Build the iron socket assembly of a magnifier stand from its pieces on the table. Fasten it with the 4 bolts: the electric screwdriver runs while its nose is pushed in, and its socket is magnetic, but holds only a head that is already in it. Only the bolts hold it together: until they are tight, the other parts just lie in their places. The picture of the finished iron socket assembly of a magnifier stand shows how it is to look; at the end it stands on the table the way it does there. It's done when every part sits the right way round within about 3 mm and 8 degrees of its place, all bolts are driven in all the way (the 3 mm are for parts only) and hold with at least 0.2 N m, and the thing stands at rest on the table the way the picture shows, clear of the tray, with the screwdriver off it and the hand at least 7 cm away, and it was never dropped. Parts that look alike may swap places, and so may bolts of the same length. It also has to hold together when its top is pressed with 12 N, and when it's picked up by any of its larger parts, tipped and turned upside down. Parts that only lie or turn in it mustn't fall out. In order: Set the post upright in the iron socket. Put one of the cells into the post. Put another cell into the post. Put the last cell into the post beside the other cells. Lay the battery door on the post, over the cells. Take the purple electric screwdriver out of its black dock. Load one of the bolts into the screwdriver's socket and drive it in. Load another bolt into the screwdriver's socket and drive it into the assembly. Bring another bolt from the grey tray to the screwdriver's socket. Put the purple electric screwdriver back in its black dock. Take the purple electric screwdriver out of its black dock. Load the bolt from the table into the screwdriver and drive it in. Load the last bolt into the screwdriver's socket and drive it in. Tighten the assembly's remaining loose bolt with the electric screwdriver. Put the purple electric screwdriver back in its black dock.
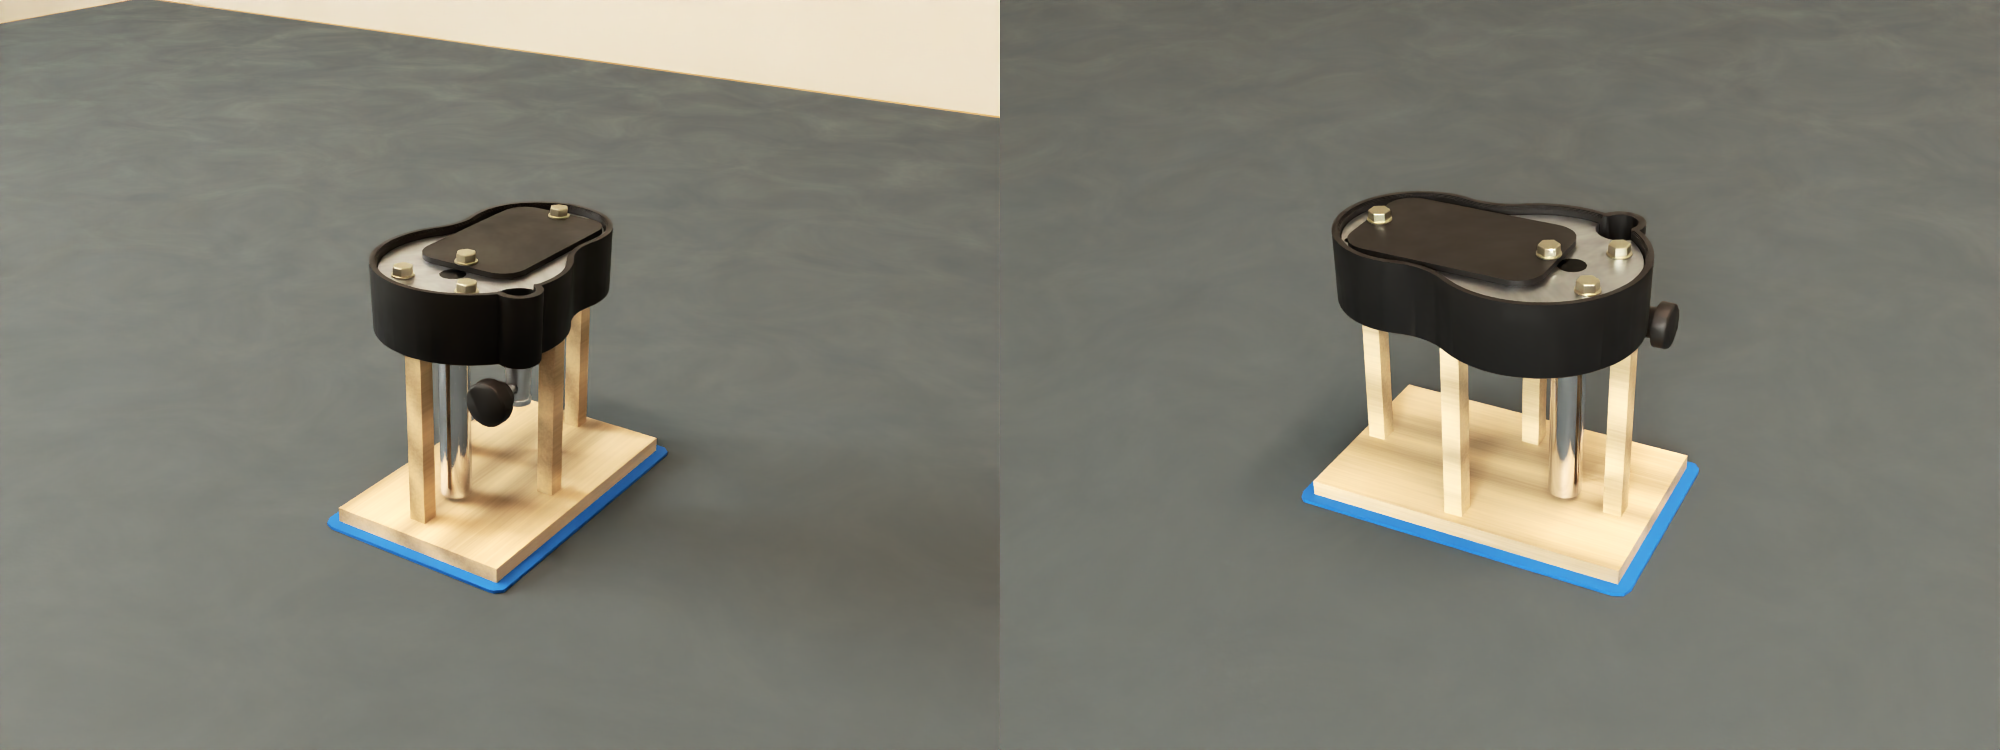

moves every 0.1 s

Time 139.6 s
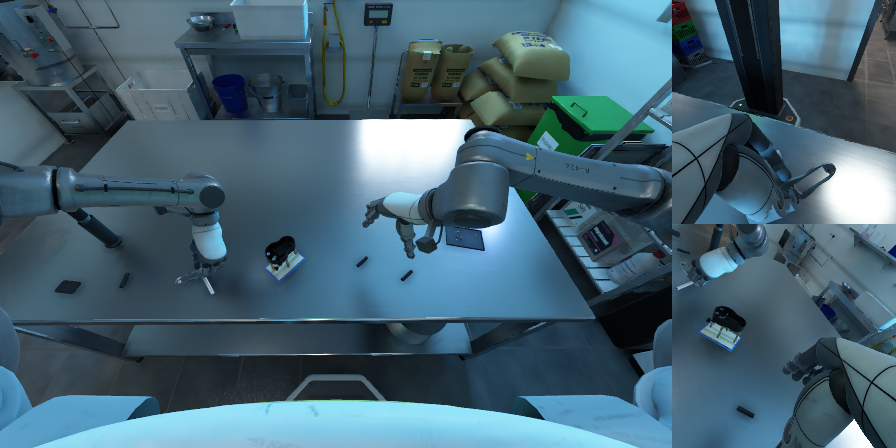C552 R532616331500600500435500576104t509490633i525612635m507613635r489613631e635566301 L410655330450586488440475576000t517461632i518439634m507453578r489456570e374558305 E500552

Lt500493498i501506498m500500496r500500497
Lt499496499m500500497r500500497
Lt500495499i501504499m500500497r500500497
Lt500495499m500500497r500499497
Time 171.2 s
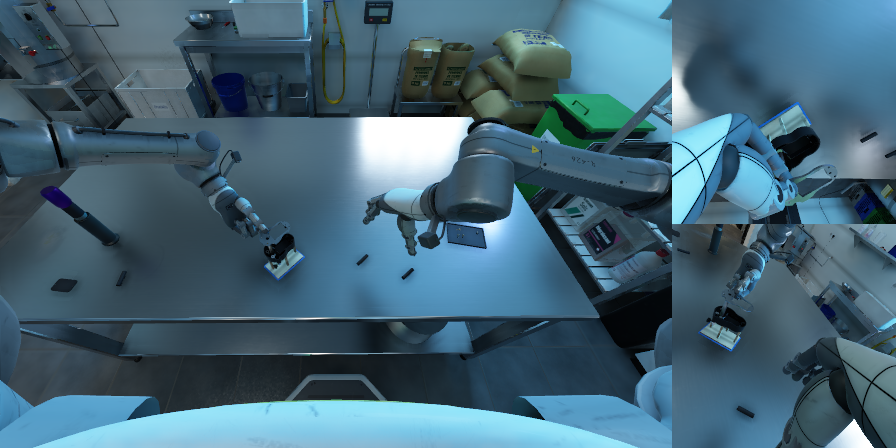C552 R532613330500600500435500576104t509490633i525612635m507613635r489613631e635564301 L457629344577509437510401497000t518455632i518445633m507452568r489454560e380547312 E500552

Lt503467482
Lt503467482
Lt503467482
Lt503467482
Lt503467482
Lt503467482
Lt503467482
Lt503467482
Lt503467482
Lt503467482
Lt503467482
Lt503467482
Lt503467482
Lt503467482
Lt503467482
Lt503467482
Lt503467482
Lt503467482
Lt503467482
Lt502467482
Lt502467482
Lt502467482
Lt502467482
Lt502467482
Lt502467482
Lt502467482
Lt502467482
L501500499t502467482
L501502499t502467482
L501502499t502467482
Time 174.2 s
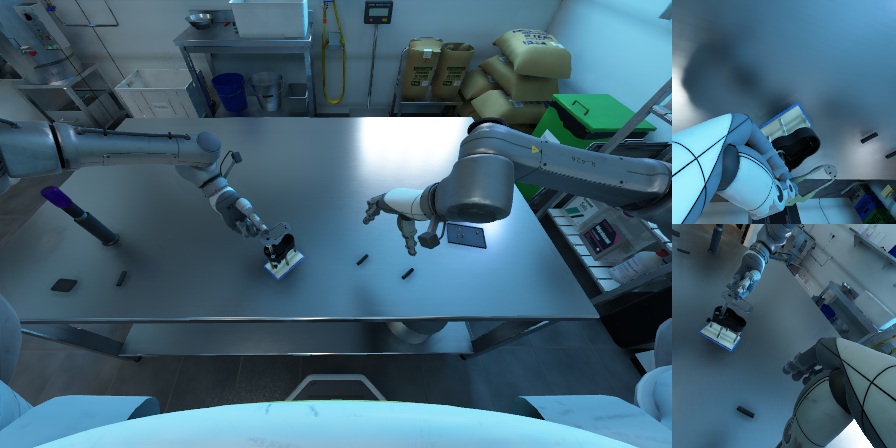C552 R532613330500600500435500576104t509490633i525612635m507613635r489613631e635564301 L457630344577509437510401497000t518455632i518445633m507452568r489454560e380547312 E500552

L501501499t502467482
L501501499t502467482
Lt502467482
L500500499t502467482
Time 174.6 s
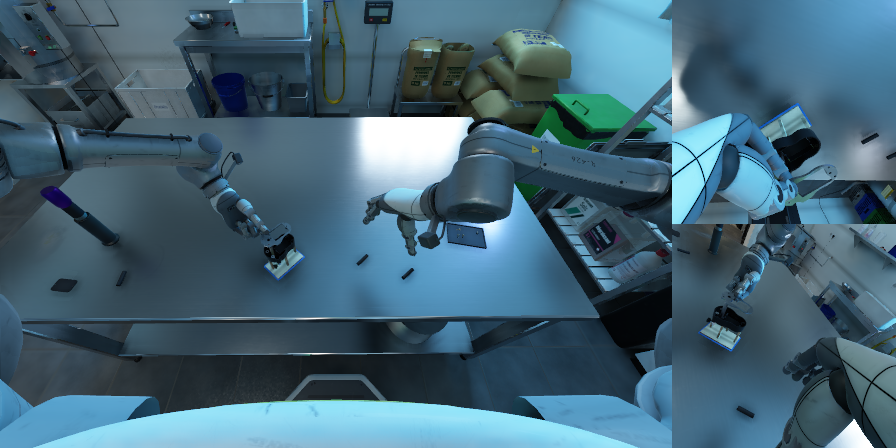C552 R532613330500600500435500576104t509490633i525612635m507613635r489613631e635564301 L457630344577509437510401497000t518455632i518445633m507452568r489454560e380548312 E500552

L500500499t502467482
L500501499t502467482
L500501499t502467482
Lt502467482
